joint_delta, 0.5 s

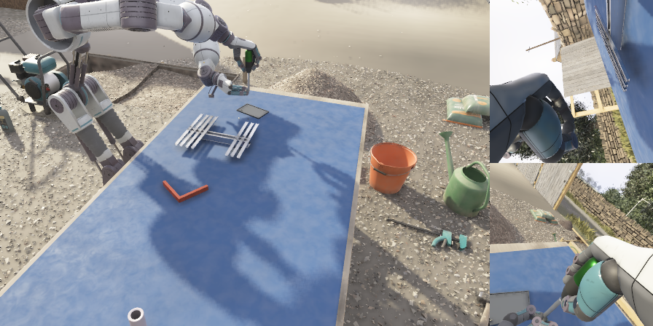R joints 127 17 -113 102 49 -44 76, 737 190 293, 18 10 -98, 80 56 20, 21, tips 21 36 153, 34 76 154, 9 77 154. L joints 87 57 -105 114 -54 -53 53, 743 190 163, 95 26 -17, -30 91 -28, 0, tips 24 -51 133, 28 -65 135, 9 -55 84. Torso joints 487. Base. Camera 1231 -1426 968, -24 77 -59, 95 31 2

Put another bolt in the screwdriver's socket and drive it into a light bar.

R478458520498475326650485t504529490i496485494m500489495 L492496497492495499506500t501496498i500502499m500500499 T505 B500500500
